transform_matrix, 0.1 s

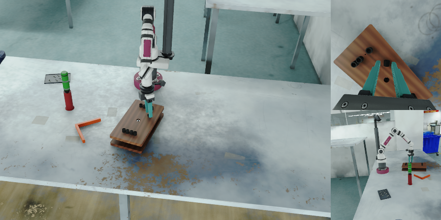R 387 60 90, -4 6 -100, 87 49 -1, 30. Camera 1758 244 1191, -79 -6 -62, -11 99 4
matrix: -0.492 0.870 -0.044 0.387 0.868 0.494 0.062 0.060 0.075 -0.008 -0.997 0.090; gripper: 0.030

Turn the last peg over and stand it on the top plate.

matrix: -0.461 0.869 -0.181 0.389 0.810 0.496 0.313 0.060 0.362 -0.002 -0.932 0.089
